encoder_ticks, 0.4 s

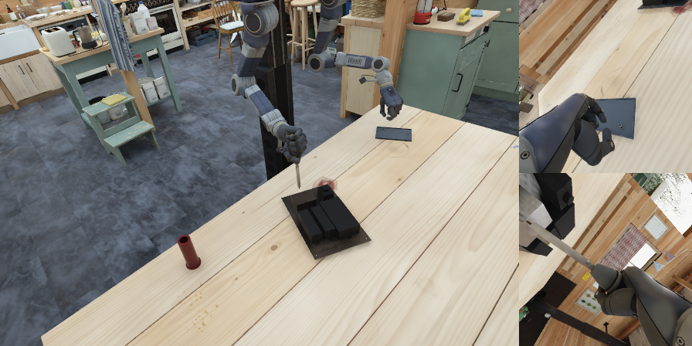R joints -17 -23 36 98 27 14 -102, 438 -454 987, 51 -86 3, 86 51 4, 0, tips 36 63 103, 20 35 71, 6 34 70, -9 31 65, -22 32 60. L joints 9 -10 2 100 24 -60 -41, 401 193 814, -1 0 -100, -91 41 1, 3, tips 18 -33 106, 18 -60 108, 6 -43 74, -10 -40 66, -21 -39 59. Torso joints 677. Base. Camera 1006 -996 1562, -63 46 -62, 66 74 -12
1852,1786,2462,3166,2351,2202,886,0,36,63,103,20,35,71,6,34,70,-9,31,65,-22,32,60,2151,1935,2067,3180,2318,1360,1578,3,18,-33,106,18,-60,108,6,-43,74,-10,-40,66,-21,-39,59,677,0,0,2048

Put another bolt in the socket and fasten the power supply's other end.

1821,1795,2475,3105,2335,2249,909,0,34,66,102,21,44,57,5,44,59,-9,41,52,-21,41,50,2151,1935,2067,3180,2318,1360,1577,4,18,-34,106,18,-61,108,6,-43,74,-10,-40,66,-21,-40,59,677,0,0,2048
